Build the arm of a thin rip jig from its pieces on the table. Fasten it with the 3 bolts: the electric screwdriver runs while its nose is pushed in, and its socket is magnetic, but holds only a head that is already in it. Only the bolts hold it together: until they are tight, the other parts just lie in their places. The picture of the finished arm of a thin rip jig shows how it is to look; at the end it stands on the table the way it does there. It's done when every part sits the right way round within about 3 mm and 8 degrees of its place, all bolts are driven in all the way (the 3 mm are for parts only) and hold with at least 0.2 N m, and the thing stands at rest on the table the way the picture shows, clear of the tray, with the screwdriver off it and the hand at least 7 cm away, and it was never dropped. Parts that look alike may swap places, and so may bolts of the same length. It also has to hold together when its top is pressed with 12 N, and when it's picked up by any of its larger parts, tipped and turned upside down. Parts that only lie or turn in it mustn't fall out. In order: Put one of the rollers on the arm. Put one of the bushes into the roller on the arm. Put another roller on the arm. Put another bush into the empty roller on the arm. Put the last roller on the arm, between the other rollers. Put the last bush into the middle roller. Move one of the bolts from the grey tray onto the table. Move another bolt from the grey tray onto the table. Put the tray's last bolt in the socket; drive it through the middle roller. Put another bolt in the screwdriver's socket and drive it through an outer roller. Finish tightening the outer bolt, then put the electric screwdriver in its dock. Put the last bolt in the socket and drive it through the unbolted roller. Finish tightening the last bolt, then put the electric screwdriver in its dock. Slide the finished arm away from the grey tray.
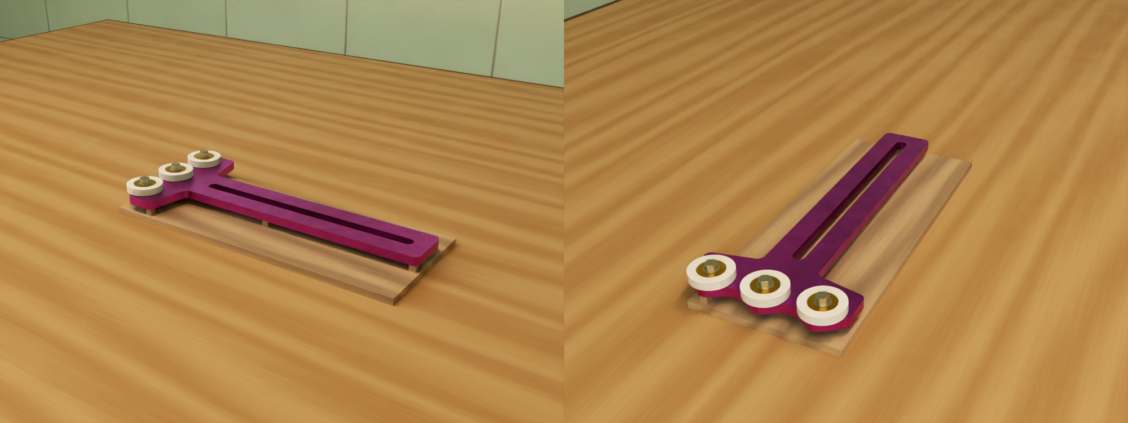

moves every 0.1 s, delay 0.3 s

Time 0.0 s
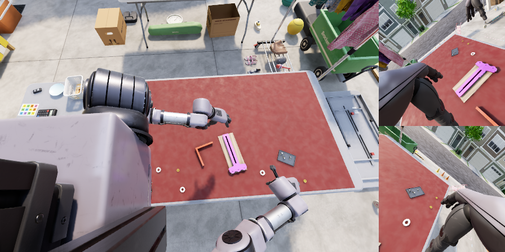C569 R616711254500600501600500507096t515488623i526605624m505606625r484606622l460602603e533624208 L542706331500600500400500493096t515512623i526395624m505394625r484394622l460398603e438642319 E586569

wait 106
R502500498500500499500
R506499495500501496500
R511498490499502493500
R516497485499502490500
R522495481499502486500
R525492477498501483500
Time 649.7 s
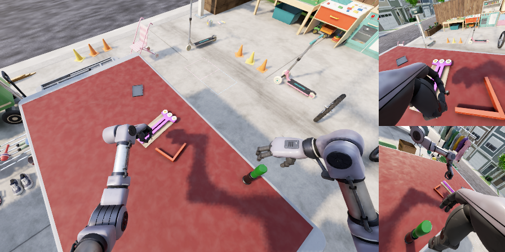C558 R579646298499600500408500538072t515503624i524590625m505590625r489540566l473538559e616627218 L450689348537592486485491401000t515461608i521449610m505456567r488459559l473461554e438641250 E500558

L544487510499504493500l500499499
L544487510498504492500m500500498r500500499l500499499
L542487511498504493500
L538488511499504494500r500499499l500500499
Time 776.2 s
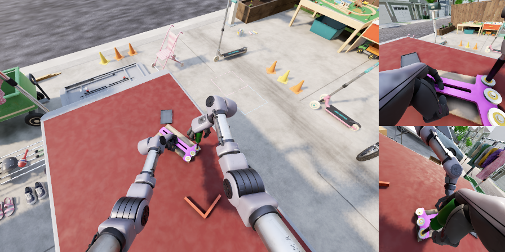C558 R514673343500600496401500488044t515517624i523576625m505576625r489540566l473537559e539615273 L482711348549586488491491401005t516468608i522440609m505456574r489460566l473462559e457634256 E500558

Ri500495500m500495500
Rt500504500i499495500m500499500
Rt500504501i500500499
Rt500504500
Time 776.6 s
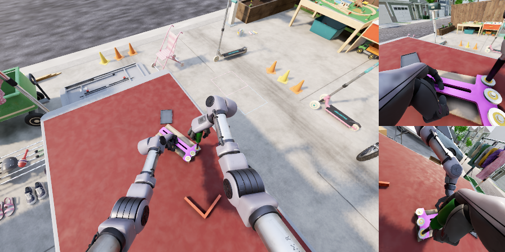C558 R513673343500600496401499488034t515521624i523570626m505570626r489540566l473537559e539615273 L482711348549586488491491401005t516468608i522440609m505456574r489460566l473462559e457634256 E500558

Rt500504500i500501500
Rt500506500i500501501
Ri500501500
Rt501503499i500497499m500497499
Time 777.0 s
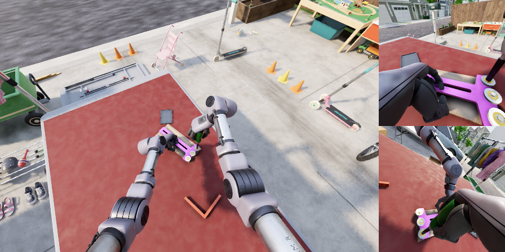C558 R514673343500600496401499488029t515526624i523570625m505570626r489540566l473537559e540615273 L482711348549586488491491401005t516468608i522440609m505456574r489460566l473462559e457634256 E500558

Rt502515495i499491498m500491497r500500498l500501499
Rt503526490i499486497m500485495r500500497l500500497
Rt503531488i499484496m500484494r500500497
Rt503531488m500484494r500500497l500500498
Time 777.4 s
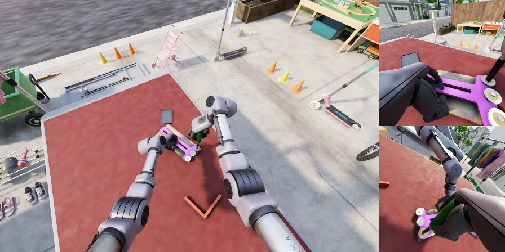C558 R514673343500600496401500488027t515528625i523570625m505570625r489540566l473537559e539615273 L482711348549586488491491401005t516468608i522440609m505456574r489460566l473462559e457634256 E500558

Rt503531487r500500497l500500498
Rl500500498
Rr500500497l500500498
Rl500501498
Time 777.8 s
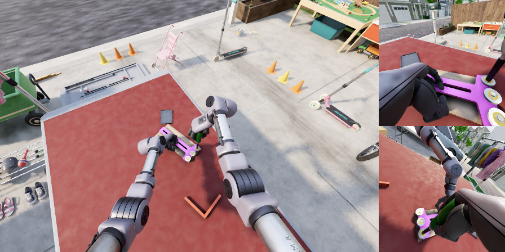C558 R514673343500600496401500488023t514530624i522568625m505568625r489540562l473538556e539615273 L482711348549586488491491401005t516468608i522440609m505456574r489460566l473462559e457634256 E500558

Rr500501497l500501498
Rl500501498
Rt504530487i499484495
Rr500501499l500501499
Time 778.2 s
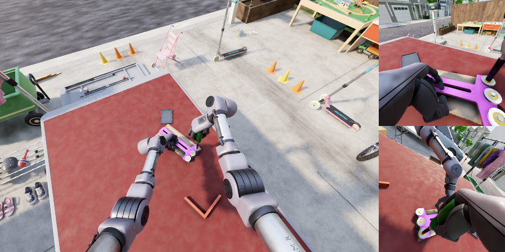C558 R514673343500600496401500488023t514530624i522568625m505568625r489540558l473538553e539615273 L482711348549586488491491401005t516468608i522440609m505456574r489460566l473462559e457634256 E500558

hold
Rr500501499l500501499
Rl500501499
hold
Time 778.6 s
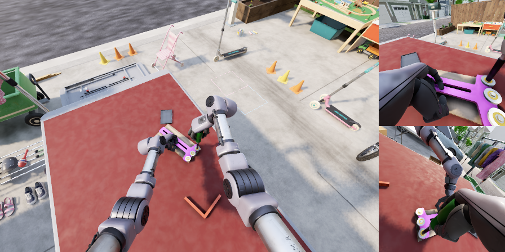C558 R514673343500600496401500488023t514530624i522568625m505568625r488542556l472539552e539615273 L482711348549586488491491401005t516468608i522440609m505456574r489460566l473462559e457634256 E500558

hold
hold
hold
hold
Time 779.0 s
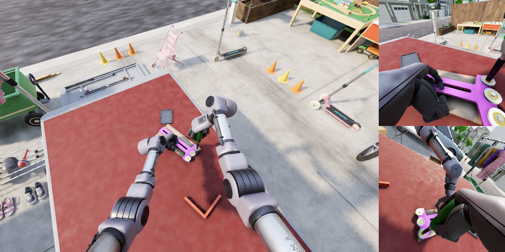C558 R514673343500600496401500488023t514530624i522568625m505568625r488543556l472540551e539615273 L482711348549586488491491401005t516468608i522440609m505456574r489460566l473462559e457634256 E500558

hold
hold
hold
hold
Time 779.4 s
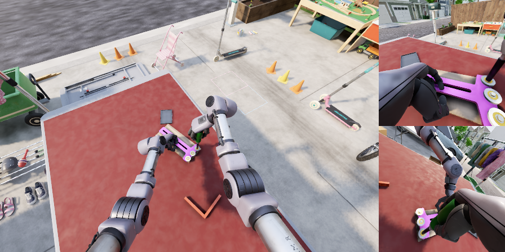C558 R514673343500600496401500488023t514530624i522568625m505568625r488543556l472540551e539615273 L482711348549586488491491401005t516468608i522440609m505456574r489460566l473462559e457634256 E500558

hold
hold
hold
hold
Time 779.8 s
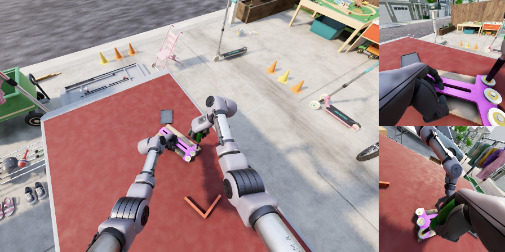C558 R514673343500600496401500488023t514530624i522568625m505568625r488543556l472540551e539615273 L482711348549586488491491401005t516468608i522440609m505456574r489460566l473462559e457634256 E500558

Rt505530487
hold
hold
Rt504530488
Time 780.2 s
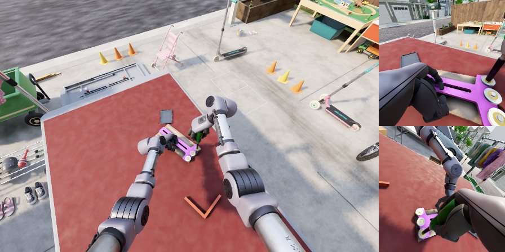C558 R514673343500600496401500488023t514530624i522568625m505568625r488543556l472540551e539615273 L482711348549586488491491401005t516468608i522440609m505456574r489460566l473462559e457634256 E500558

hold
hold
hold
hold
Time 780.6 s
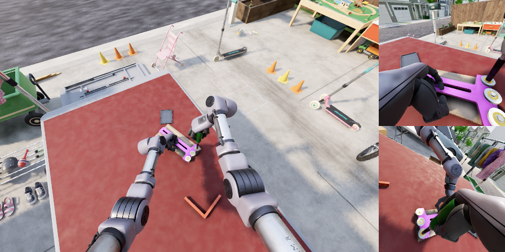C558 R514673343500600496401500488023t515530624i522568625m505568625r488543556l472540551e539615273 L482711348549586488491491401005t516468608i522440609m505456574r489460566l473462559e457634256 E500558

hold
hold
hold
hold
